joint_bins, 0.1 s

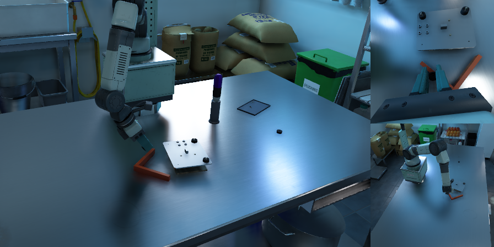R joints 23 59 -11 103 55 51 18, 413 -157 63, 5 55 -84, 100 -10 0, 22. Camera 1450 -645 749, -75 47 -46, 50 86 6

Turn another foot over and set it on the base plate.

133 135 132 117 126 143 128 43
